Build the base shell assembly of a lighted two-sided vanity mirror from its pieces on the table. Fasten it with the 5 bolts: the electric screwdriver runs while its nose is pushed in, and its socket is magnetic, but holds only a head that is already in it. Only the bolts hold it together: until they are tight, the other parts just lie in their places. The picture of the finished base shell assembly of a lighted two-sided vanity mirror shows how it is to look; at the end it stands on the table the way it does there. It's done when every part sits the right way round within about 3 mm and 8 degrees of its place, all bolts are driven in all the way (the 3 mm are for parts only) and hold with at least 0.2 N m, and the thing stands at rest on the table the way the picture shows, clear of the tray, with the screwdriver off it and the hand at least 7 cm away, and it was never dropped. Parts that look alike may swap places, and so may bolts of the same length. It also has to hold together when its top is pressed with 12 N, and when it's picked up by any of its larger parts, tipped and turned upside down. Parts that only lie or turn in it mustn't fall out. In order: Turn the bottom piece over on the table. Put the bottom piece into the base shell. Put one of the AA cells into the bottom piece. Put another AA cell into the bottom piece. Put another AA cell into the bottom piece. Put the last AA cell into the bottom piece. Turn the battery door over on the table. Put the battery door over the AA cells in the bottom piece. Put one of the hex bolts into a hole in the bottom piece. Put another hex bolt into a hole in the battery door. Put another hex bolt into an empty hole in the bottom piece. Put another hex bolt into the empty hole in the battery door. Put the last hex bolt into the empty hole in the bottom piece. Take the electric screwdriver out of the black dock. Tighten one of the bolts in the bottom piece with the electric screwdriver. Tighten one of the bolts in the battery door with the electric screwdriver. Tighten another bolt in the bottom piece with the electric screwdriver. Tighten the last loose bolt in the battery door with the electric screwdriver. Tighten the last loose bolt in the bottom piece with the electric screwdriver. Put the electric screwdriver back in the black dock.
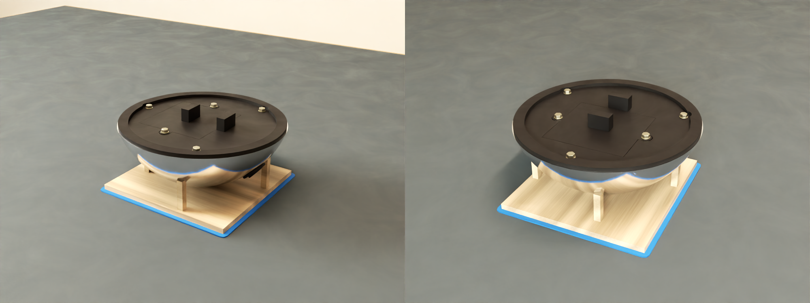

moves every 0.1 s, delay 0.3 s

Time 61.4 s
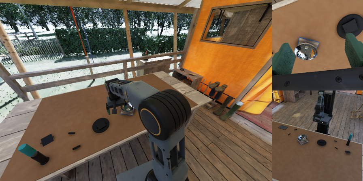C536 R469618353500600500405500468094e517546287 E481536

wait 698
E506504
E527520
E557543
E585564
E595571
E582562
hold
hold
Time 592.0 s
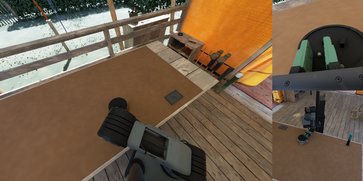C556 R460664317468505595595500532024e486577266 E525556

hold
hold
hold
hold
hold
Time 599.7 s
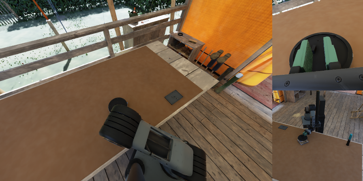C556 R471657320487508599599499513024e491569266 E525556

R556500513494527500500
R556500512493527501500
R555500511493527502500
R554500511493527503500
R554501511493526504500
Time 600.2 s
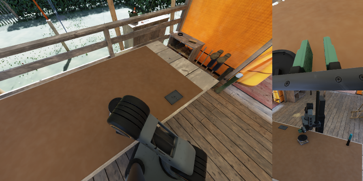C556 R500657327534517592594496466024e499565273 E525556

R554502510493525505500
R554502510494525506500
R553502510494525507500
R552502510494524508500
R551502510495523509500
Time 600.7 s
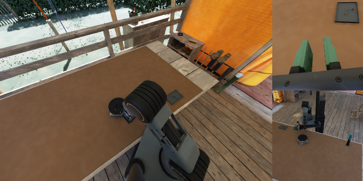C556 R528658333570531564569495428024e512561284 E525556

R550502510496522510500
R549503510496522510500
R549506510497522511500
R548509510498522511512
R548510511500521512500
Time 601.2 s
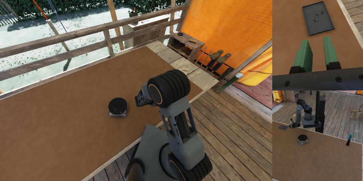C556 R555659338583548528534495406024e530558292 E525556

R546513511501520512500
R546515511502519512500
R543517510502518512500
R539515510503517511500
R533513508504514509500
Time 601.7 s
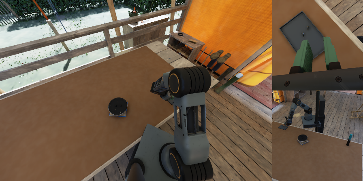C556 R579664344575566496497497400029e548562300 E525556

R528511507504511507500
R521508505503508505500
R513506504502505504500
R507504502501503502500
hold
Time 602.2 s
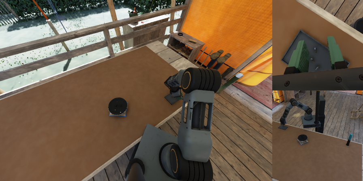C556 R597672348560578482472499404036e560568304 E525556

R501500500
hold
hold
hold
hold
hold
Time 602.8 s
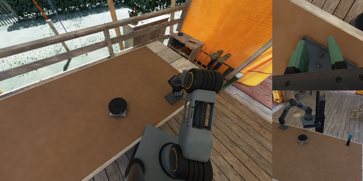C556 R600673349557580481468500405036e562569304 E525556

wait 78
R499503501501498501478
R496509502501495503500
R495514502501493504500
R496516502501493503500
R498514501501495502500
R499510500
R500506500
R500504500
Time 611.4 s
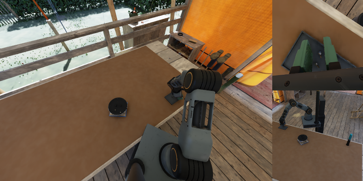C556 R598679350555582487477500403015e562570306 E525556

hold
R500501500
R500500500500500500486
hold
R500500500
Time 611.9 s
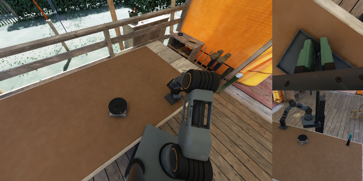C556 R598681350555583488478500402014e562572306 E525556

hold
hold
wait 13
R500500500500498500500
R501499501501493498500
R501497502502486496500
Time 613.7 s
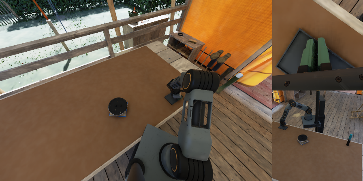C556 R598681350555583488478500402006e562572306 E525556

R501495504504477495500
R501494505504471495500
R500494504502469496500
R499494504500468498500
R498496505499467500500
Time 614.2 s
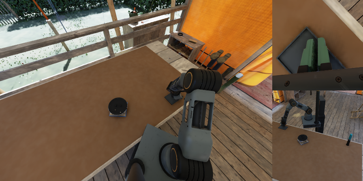C556 R599680352560579510509505401006e561567304 E525556

R498498506497468501500
R497499506495470502500
R498500505494475503500
R499504503495483502500
R499507503498490501500
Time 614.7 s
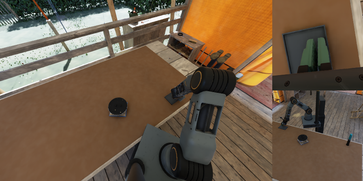C556 R598678354547580538561502421006e565562299 E525556

R499507502
R500505501
R500503500
R500503500500500500514
R500502500500500500508
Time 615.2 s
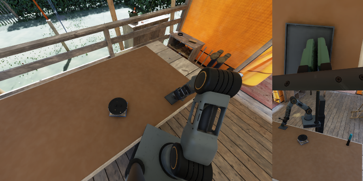C556 R597681355538583542574500433006e568563299 E525556

hold
R500500500
hold
hold
hold
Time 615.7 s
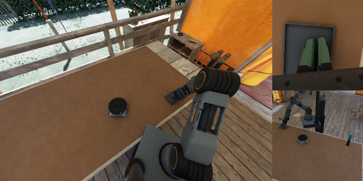C556 R597681355538583542574500433014e568564299 E525556

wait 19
R500499500
R500493500
R501487501499501500522
R504487502496504497500
R505492502493506493500
R505495501491508492500
R504497499488508497500
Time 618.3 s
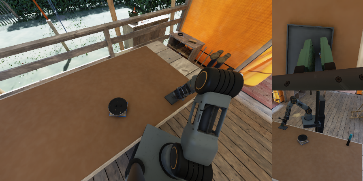C556 R598677356540583539572498431015e567561298 E525556

R503499499485507503500
R502501500484506507500
R501501499484505509500
R500502499485502515500
R499502501488498523500
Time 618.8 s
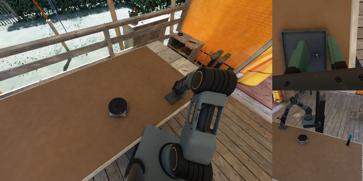C556 R600676356545588514563480425036e565564300 E525556

R498502503494496526500
R497501503499495523500
R498501502501495517500
R499500502502496511500
R500501501501498506500
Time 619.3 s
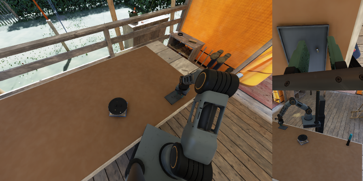C556 R599677357511599499571491430036e573567301 E525556

hold
R500500500
hold
hold
hold
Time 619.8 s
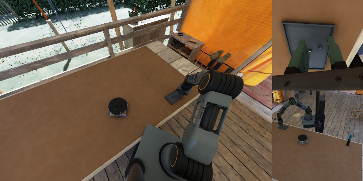C556 R598677357500600501574500433036e575568300 E525556

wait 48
R500500500500500500478
R499504498
R498510496
R497513496
R498513498
R499510499
R500506500
R500503500
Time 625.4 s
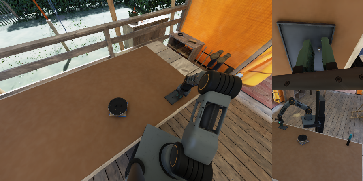C556 R598681356500600501574500433014e576570302 E525556

R500503500
hold
R500501500
R500500500501500500486
hold
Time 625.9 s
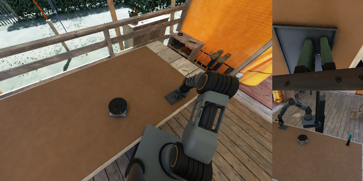C556 R597684356500600501574500433014e576571302 E525556

hold
hold
hold
hold
hold
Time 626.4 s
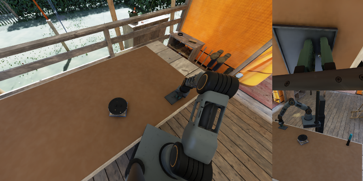C556 R597684356500600501574501433008e576571302 E525556

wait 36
R499495500
R499488500
R492480498498499499500
R479476495495498498500
R467473493492497497500
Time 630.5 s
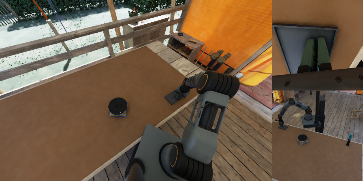C556 R597682356501600502574501433006e575570301 E525556

R460474490491497495500
R457475488491497493500
R455476488491497492500
R455477489492497490500
R454480490494497489500
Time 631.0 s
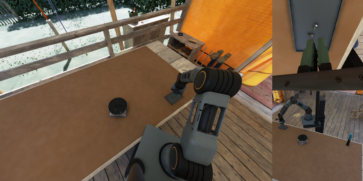C556 R581669351508599490576487437006e563560297 E525556

R453483489495497488500
R452487489496497487500
R451491489498497485500
R451495489500497485500
R450497488502497485500
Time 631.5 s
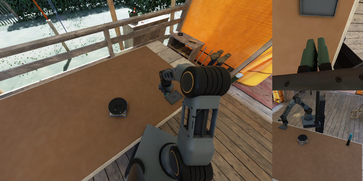C556 R557659346530594481574465443006e547555293 E525556

R450498489504497485500
R450499491506497485500
R451499492508497485500
R452499491510497485500
R452498492512496486500
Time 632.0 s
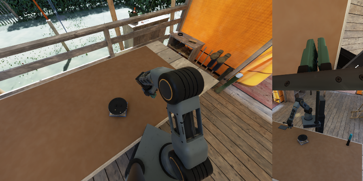C556 R531657340556582488565448445006e528557290 E525556

R451498492514496487500
R450499492516495487500
R450499492517495488500
R450499492518495490500
R449499492520494491500
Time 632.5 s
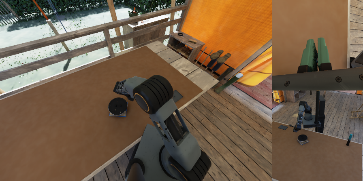C556 R505656336575566509555446436006e509565286 E525556

R449499492521494492500
R448499492523493494500
R449500493524492496500
R449500493524492498500
R450499493523492499500
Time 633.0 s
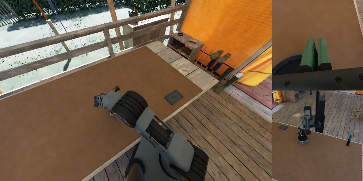C556 R478655331581544538555463425006e492578278 E525556

R455499493522492501500
R462500494519492502500
R473504496514494501500
R485511499507497500500
R494515501503498500500
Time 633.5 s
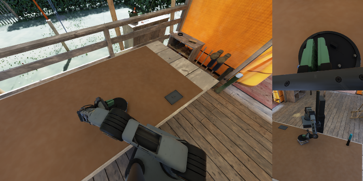C556 R454655327574523563565494425006e481595270 E525556

R499512501
R501506500
R501502500
hold
hold
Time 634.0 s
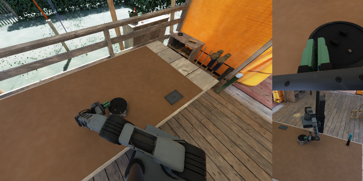C556 R450660327572519567568500427006e479603269 E525556

hold
hold
hold
R500500500
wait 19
R500503501500500501500
R500505501
R500504501
R500503501
R500503500
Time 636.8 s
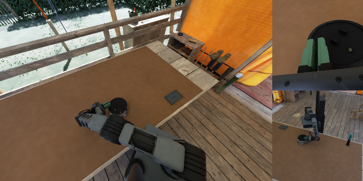C556 R450661327572519567568500427006e479603269 E525556

R501503500
R501504500
R501506500
R500500500
hold
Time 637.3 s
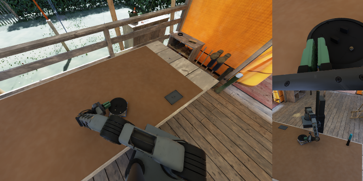C556 R449662327572519567568500427006e478604269 E525556

hold
hold
hold
hold
hold
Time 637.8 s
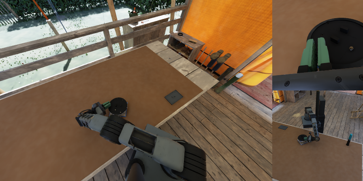C556 R450662327572520567568500427006e478604269 E525556

hold
hold
hold
R500499500
hold
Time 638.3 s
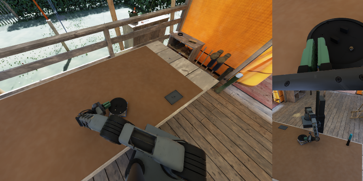C556 R450662327572520567568500427006e478604269 E525556

R501500500
R501502500
R500503500
R500503500
R500503500
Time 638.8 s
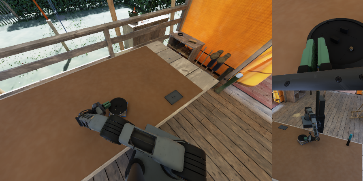C556 R450662327572519567568500427006e478604269 E525556

R500503500
hold
hold
hold
hold
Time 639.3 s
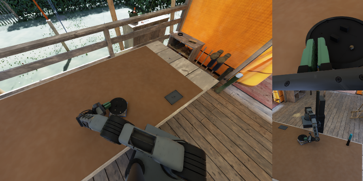C556 R450664327572519567568500427006e478606269 E525556

hold
hold
R500501500500500500518
hold
hold
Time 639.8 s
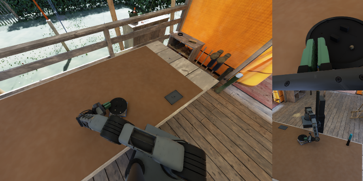C556 R450664327572519567568500427006e478605269 E525556

hold
hold
R500500501
hold
hold
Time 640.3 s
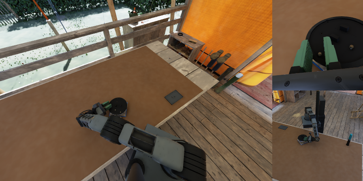C556 R450664327572519567568500427024e478606269 E525556

hold
hold
hold
hold
hold
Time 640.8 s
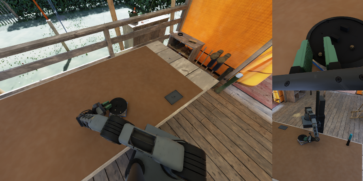C556 R450664327572519567568500427024e478606269 E525556

hold
hold
hold
hold
hold
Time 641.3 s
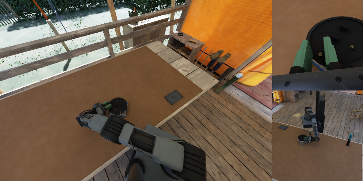C556 R450664327572519567568500427024e478606269 E525556

hold
hold
hold
hold
hold
